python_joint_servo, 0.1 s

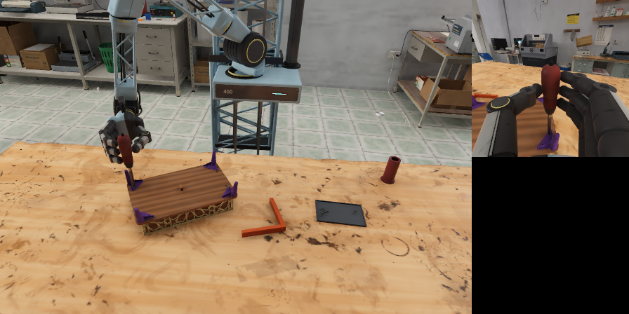R joints 48 48 -7 125 107 91 -80, 608 -315 203, 94 34 -3, 34 -94 -3, 29, tips 0 -27 175, 30 25 177, 0 26 177, -30 24 178. Torso joints 483. Camera 1359 60 702, -83 -6 -56, -8 100 2
arm.servo_j([0.842, 0.845, -0.131, 2.177, 1.867, 1.596, -1.391])
arm.gripper.move(0.029)
arm.move_thumb(0.000, -0.027, 0.175)
arm.move_index(0.030, 0.025, 0.177)
arm.move_middle(0.000, 0.026, 0.177)
arm.move_ring(-0.030, 0.024, 0.178)
torso.move(0.483)

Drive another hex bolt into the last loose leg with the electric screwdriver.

arm.servo_j([0.842, 0.850, -0.130, 2.175, 1.868, 1.596, -1.393])
arm.gripper.move(0.014)
arm.move_thumb(0.000, -0.007, 0.168)
arm.move_index(0.030, 0.014, 0.174)
arm.move_middle(0.000, 0.016, 0.174)
arm.move_ring(-0.030, 0.014, 0.174)
